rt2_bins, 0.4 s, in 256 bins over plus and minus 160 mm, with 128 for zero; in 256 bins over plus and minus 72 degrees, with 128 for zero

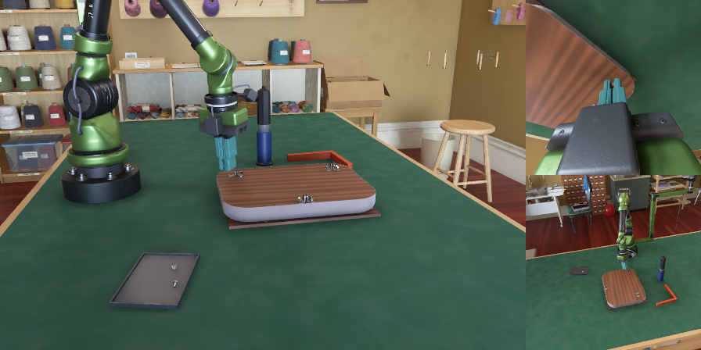R 281 -91 75, 6 7 -100, -77 63 0, 5. Camera 200 -1078 375, 15 94 -32, 99 -16 -1

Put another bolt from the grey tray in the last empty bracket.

0 129 129 121 128 128 128 241
